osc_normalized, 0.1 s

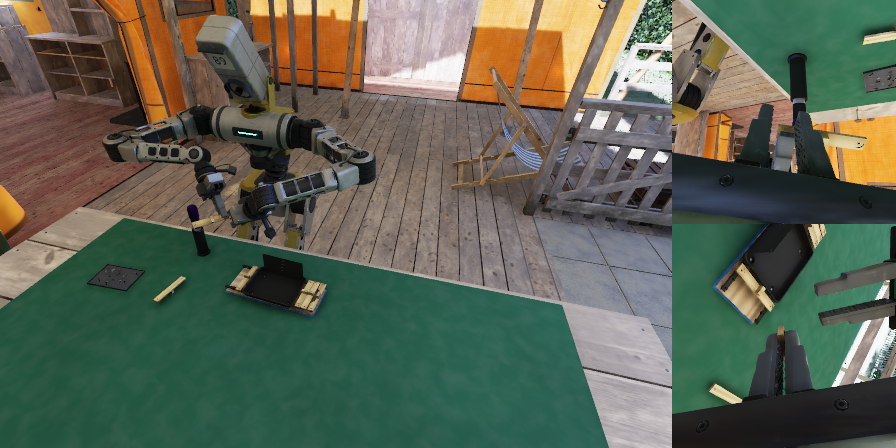R 365 28 215, 44 57 -69, 27 65 71, 5. L 391 98 215, -26 -65 -71, 84 -52 17, 22. Base. Camera 1143 638 852, -78 -23 -59, -30 95 2

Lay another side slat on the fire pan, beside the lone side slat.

[-0.053, 0.104, -0.063, -0.007, 0.000, 0.003, 1.00, -0.007, -0.012, -0.012, 0.000, 0.000, 0.000, 0.61, 0.000, 0.000, 0.000]
